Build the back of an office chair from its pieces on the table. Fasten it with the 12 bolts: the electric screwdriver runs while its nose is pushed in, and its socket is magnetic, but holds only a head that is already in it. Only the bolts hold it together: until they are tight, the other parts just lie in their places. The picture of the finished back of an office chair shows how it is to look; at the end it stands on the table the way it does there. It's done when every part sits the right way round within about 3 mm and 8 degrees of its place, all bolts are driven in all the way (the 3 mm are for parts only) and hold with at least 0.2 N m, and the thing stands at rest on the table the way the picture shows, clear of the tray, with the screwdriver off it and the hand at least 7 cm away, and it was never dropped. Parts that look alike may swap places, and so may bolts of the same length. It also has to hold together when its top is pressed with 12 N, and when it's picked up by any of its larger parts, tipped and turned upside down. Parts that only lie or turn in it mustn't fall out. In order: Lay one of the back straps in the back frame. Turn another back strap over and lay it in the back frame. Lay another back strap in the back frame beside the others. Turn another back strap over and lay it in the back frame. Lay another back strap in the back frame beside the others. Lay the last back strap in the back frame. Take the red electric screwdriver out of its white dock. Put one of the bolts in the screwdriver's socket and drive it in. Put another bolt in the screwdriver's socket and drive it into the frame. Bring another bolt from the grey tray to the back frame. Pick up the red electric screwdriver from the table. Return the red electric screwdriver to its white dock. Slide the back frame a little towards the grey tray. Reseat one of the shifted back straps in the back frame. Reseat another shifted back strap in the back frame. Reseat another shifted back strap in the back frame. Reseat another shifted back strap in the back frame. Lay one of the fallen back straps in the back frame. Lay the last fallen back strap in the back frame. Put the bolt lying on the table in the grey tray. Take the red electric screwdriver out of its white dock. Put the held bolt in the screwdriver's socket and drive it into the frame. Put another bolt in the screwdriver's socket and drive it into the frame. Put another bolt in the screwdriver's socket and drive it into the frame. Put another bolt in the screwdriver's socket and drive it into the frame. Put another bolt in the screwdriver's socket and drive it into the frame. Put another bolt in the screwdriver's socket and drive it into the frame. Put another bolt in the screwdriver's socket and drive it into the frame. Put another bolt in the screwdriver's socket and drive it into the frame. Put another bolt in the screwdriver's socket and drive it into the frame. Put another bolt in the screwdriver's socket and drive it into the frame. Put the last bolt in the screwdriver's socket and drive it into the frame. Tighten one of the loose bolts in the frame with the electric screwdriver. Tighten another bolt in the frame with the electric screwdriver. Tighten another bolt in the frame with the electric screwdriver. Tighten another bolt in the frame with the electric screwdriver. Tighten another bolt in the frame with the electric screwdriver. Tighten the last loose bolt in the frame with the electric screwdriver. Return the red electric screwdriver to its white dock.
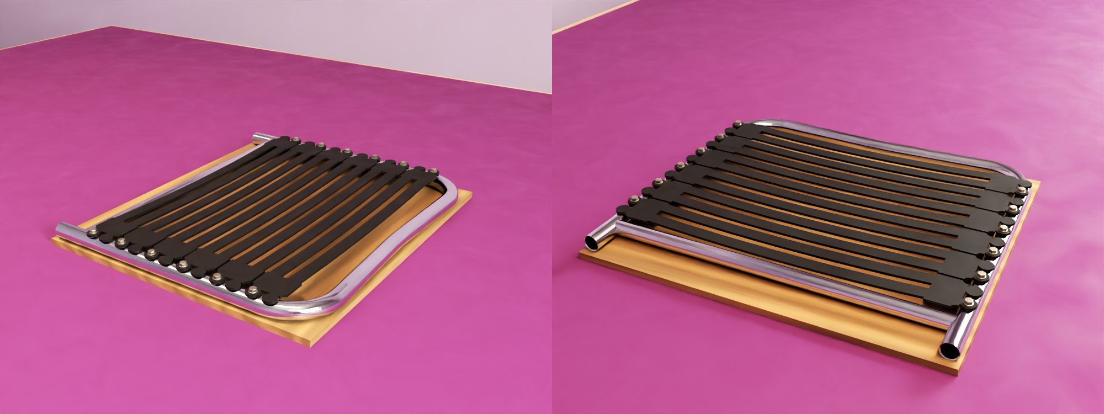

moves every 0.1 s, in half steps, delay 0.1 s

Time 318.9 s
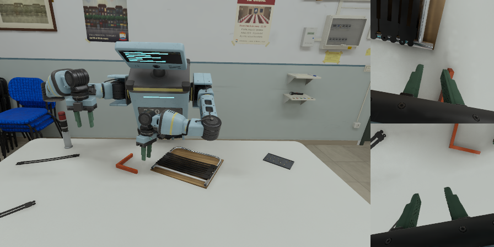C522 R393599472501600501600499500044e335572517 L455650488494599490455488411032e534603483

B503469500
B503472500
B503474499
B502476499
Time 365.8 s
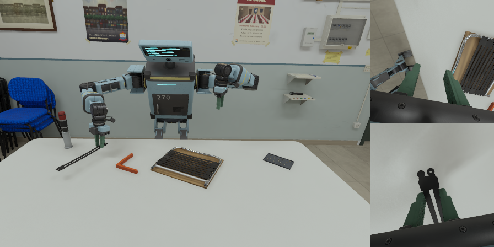C522 R390650518494599492591502458027e351588588 L557599549499600501456501410043e612570596

R595500508500458500500
R601500510500458500500
R605498512498456502500e539500459
R603498512498456502500
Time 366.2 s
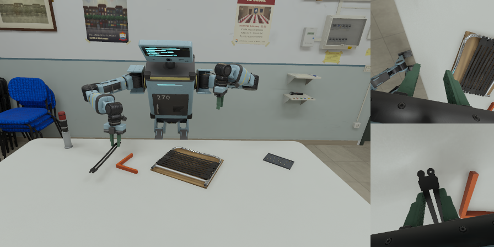C522 R411650521496599490599503490027e357589581 L557599549499600501456501410043e612570596

R601494510498458500500
R599494512498458500500
R601496512498458502500
R599498512498458502500
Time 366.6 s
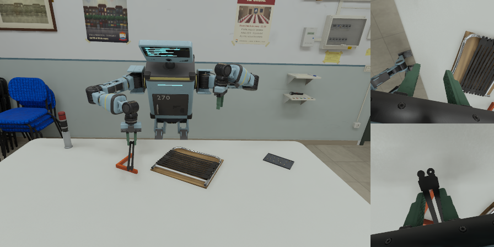C522 R434649524499599488597504523027e367590572 L557599549499600501456501410043e612571596

R597500510498458502500
R597502512496458502500
R597500512496458502500e570494466
R597498510496456504500
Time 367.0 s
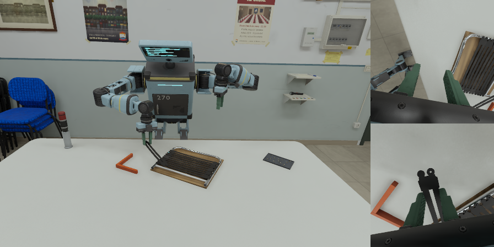C522 R455650527501599486584507553027e381591564 L557599549499600501456501410043e612571596

R595496510496458504500
R597498512496458502500
R593498513496460502500
R583500511496464502500
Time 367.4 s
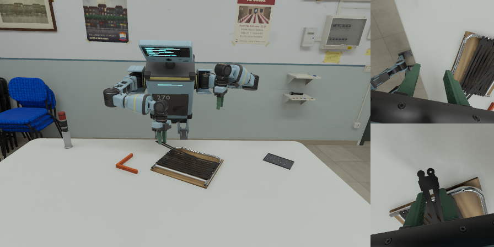C522 R476649529503599484562511577027e398589558 L557599549499600501456501410043e612570596

R569502509496470502500
R551500506498478502500
R533498505498488502500
R514498503498494500500
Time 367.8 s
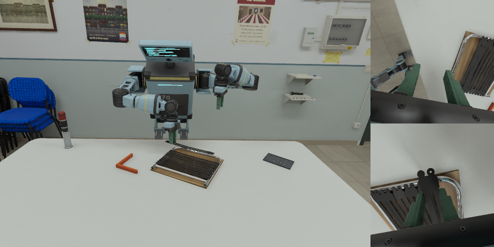C522 R490649531504598483545513588027e412589556 L557599549499600501456501410043e612570596

R504498502
hold
R500500500
hold
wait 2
